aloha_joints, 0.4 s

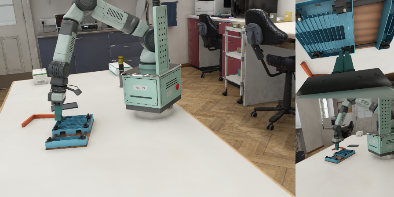R joints -43 53 20 105 -54 24 70, 283 393 841, 13 9 -99, -56 83 0, 6. Camera -783 1411 1347, 48 -83 -30, -87 -48 -6
[-0.745, 0.926, 0.352, 1.829, -0.940, 0.415, 1.214, 0.06]

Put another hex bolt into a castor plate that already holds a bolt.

[-0.804, 0.950, 0.279, 1.857, -0.981, 0.339, 1.286, 0.00]
